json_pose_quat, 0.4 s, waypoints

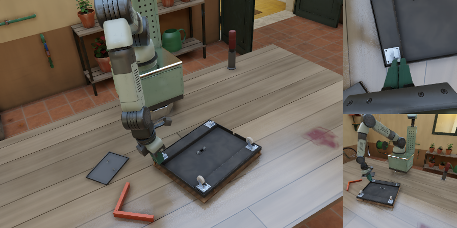R 383 -156 58, -6 26 -96, 97 23 0, 6. Camera 1191 -469 869, -73 35 -58, 48 87 -9
{"arm": {"position": [0.383, -0.156, 0.058], "rotation": [0.106, -0.614, -0.778, -0.083], "gripper": 0.006}}

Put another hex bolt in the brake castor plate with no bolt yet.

{"arm": {"position": [0.383, -0.156, 0.055], "gripper": 0.000}}
